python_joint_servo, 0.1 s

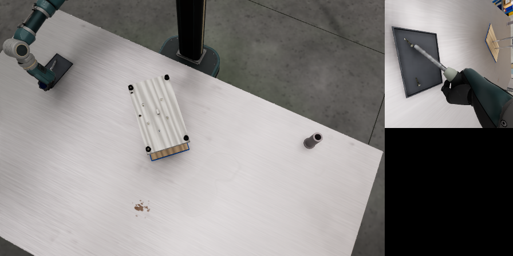R joints 48 42 -38 56 76 -78 -128, 634 -349 35, 51 -16 -85, -38 84 -39, 0, tips 35 65 102, 20 39 66, 6 37 66, -10 33 62, -22 32 59. Torso joints 692. Base. Camera 885 477 1310, -28 -13 -95, -44 90 1
arm.servo_j([0.830, 0.728, -0.658, 0.986, 1.328, -1.365, -2.236])
arm.gripper.move(0.000)
arm.move_thumb(0.035, 0.065, 0.102)
arm.move_index(0.020, 0.039, 0.066)
arm.move_middle(0.006, 0.037, 0.066)
arm.move_ring(-0.010, 0.033, 0.062)
arm.move_little(-0.022, 0.032, 0.059)
torso.move(0.692)
base.move(0.000, 0.000, 0.000)

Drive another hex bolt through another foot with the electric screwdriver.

arm.servo_j([0.832, 0.726, -0.659, 0.981, 1.328, -1.368, -2.237])
arm.move_thumb(0.035, 0.065, 0.101)
arm.move_index(0.020, 0.044, 0.056)
arm.move_middle(0.005, 0.045, 0.061)
arm.move_ring(-0.011, 0.043, 0.058)
arm.move_little(-0.023, 0.041, 0.048)
